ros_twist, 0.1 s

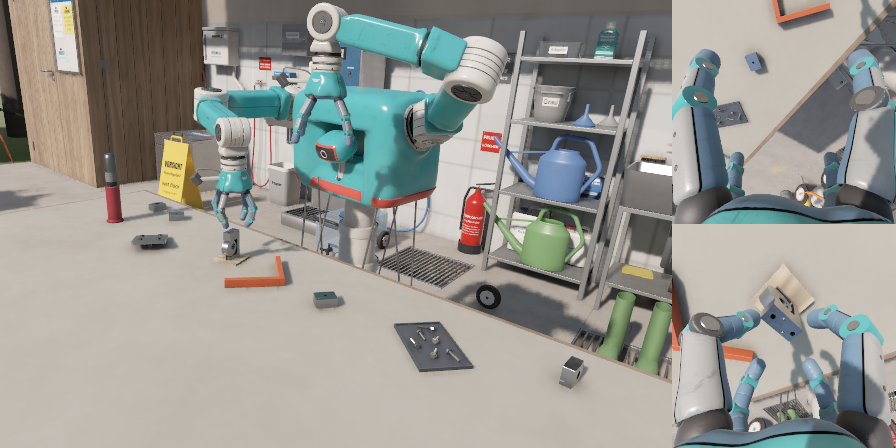R 458 13 104, 0 0 -100, -90 -44 0, 58, tips 0 -36 123, 36 0 123, 0 36 123, -36 0 123. L 390 252 338, 0 0 -100, 0 -100 0, 126, tips 0 73 123, 73 0 123, 0 -73 123, -73 0 123. Base. Camera 1041 986 470, -66 -69 -31, -73 68 6

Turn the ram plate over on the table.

right_twist: {linear: {x: 0.000, y: 0.000, z: 0.000}, angular: {x: 0.00, y: 0.00, z: 0.00}}
right_gripper: {position: 0.060}
right_thumb: {thumb_x: 0.000, thumb_y: -0.006, thumb_z: 0.011}
right_index: {index_x: 0.028, index_y: 0.000, index_z: 0.010}
right_middle: {middle_x: 0.000, middle_y: 0.026, middle_z: 0.010}
right_ring: {ring_x: -0.026, ring_y: 0.000, ring_z: 0.010}
left_twist: {linear: {x: 0.000, y: 0.000, z: 0.000}, angular: {x: 0.00, y: 0.00, z: 0.00}}
left_gripper: {position: 0.126}
left_thumb: {thumb_x: 0.000, thumb_y: 0.000, thumb_z: 0.000}
left_index: {index_x: 0.000, index_y: 0.000, index_z: 0.000}
left_middle: {middle_x: 0.000, middle_y: 0.000, middle_z: 0.000}
left_ring: {ring_x: 0.000, ring_y: 0.000, ring_z: 0.000}
cmd_vel: {linear: {x: 0.000, y: 0.000}, angular: {z: 0.00}}
